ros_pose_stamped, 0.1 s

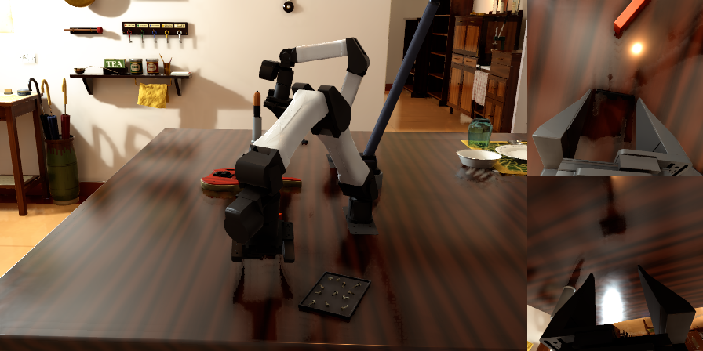R 247 -351 887, 18 -3 -98, 17 98 0, 72. L 305 535 781, 5 -38 -92, -100 -6 -3, 75. Camera 263 1599 1262, 4 -96 -28, -100 -4 1
right_pose: {position: {x: 0.2469, y: -0.3508, z: 0.8870}, orientation: {x: 0.087, y: 0.992, z: -0.009, w: 0.093}}
right_gripper: {position: 0.0720}
left_pose: {position: {x: 0.3050, y: 0.5345, z: 0.7813}, orientation: {x: 0.711, y: -0.675, z: 0.152, w: 0.125}}
left_gripper: {position: 0.0750}

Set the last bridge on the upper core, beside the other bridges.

left_pose: {position: {x: 0.3045, y: 0.5338, z: 0.7783}, orientation: {x: 0.710, y: -0.675, z: 0.152, w: 0.126}}
